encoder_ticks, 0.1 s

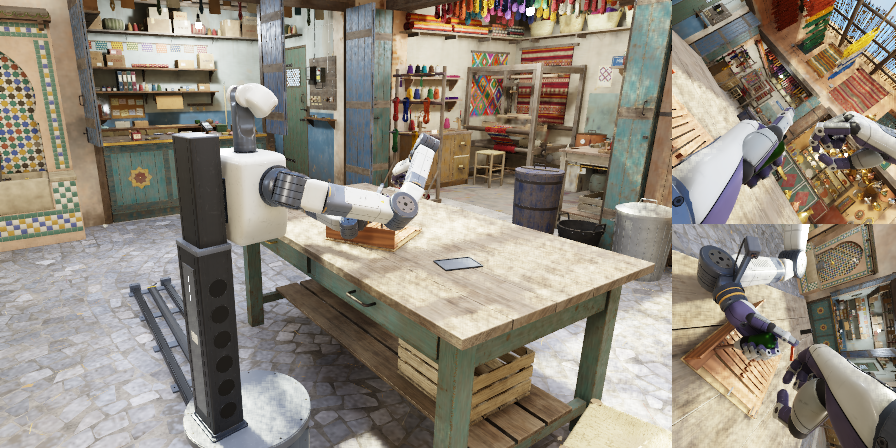R joints 71 27 -35 73 88 -91 -83, 659 -140 243, 47 17 -86, -34 94 0, 1, tips 17 35 106, 18 59 108, 6 43 74, -10 40 66, -21 39 60. L joints 66 6 -98 86 137 83 14, 629 -118 194, 71 -67 24, -64 -75 -19, 0, tips 68 -94 79, 21 -44 86, 5 -35 77, -11 -31 72, -28 -42 76. Torso joints 591. Base. Camera -670 -1299 609, 62 73 -28, 76 -64 -1
2854,2358,1646,2882,3053,1012,1101,1,17,35,106,18,59,108,6,43,74,-10,40,66,-21,39,60,2794,2117,929,3022,3602,2998,2206,0,68,-94,79,21,-44,86,5,-35,77,-11,-31,72,-28,-42,76,591,0,0,2048

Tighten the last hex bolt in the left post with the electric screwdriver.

2854,2358,1646,2882,3053,1012,1101,1,17,35,106,18,59,107,6,43,74,-10,40,66,-21,39,60,2792,2117,929,3020,3602,2996,2206,0,64,-95,80,21,-43,82,5,-36,72,-11,-33,67,-28,-42,75,591,0,0,2048
